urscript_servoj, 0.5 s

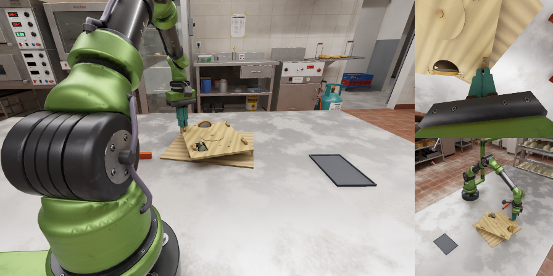R joints 9 43 6 80 -23 67 -53, 506 -49 59, 0 0 -100, -53 85 0, 5. Camera -174 -122 314, 90 -2 -43, -3 -100 -1
servoj([0.1613, 0.7577, 0.1023, 1.3919, -0.4040, 1.1671, -0.9197])
rq_move(241)

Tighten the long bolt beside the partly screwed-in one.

servoj([0.0578, 0.7670, -0.0714, 1.3766, -0.2648, 1.1756, -0.2542])
rq_move(237)
